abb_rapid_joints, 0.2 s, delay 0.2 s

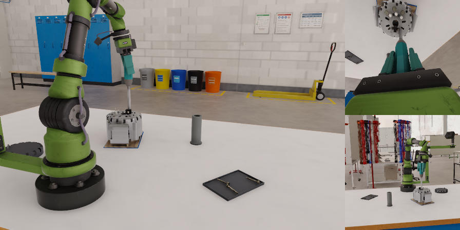R joints 7 15 24 84 -45 92 43, 434 52 278, 14 -16 -98, 78 63 0, 36. Camera -504 -452 383, 91 31 -26, 33 -94 1
MoveAbsJ [6.9,15.3,23.8,84.3,-45.0,92.3,42.6], vmax, fine, tool0;
g_MoveTo 35.7;

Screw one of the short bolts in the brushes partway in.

MoveAbsJ [6.7,15.8,23.7,83.6,-45.4,92.7,42.5], vmax, fine, tool0;
g_MoveTo 25.7;
